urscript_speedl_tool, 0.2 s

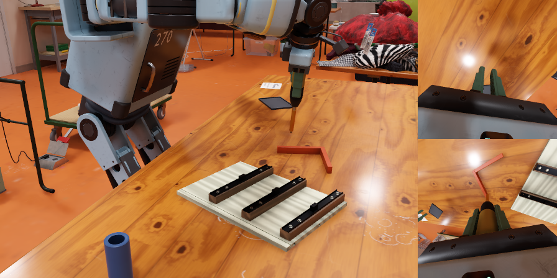R 218 258 983, 1 95 31, -31 30 -90, 32. L 296 328 1376, 0 99 -16, -100 1 5, 14. Base. Camera 471, -1 37 93, 100 2 0

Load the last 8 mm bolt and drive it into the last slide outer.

speedl(in_tool([-0.121, 0.176, -0.061, -0.67, 0.16, -0.58]), a=5) # right
rq_move(255) # right
speedl(in_tool([-0.163, 0.058, -0.059, -0.01, -0.42, 0.04]), a=5) # left
rq_move(222) # left
set_base([0.000, 0.000, 0.00])
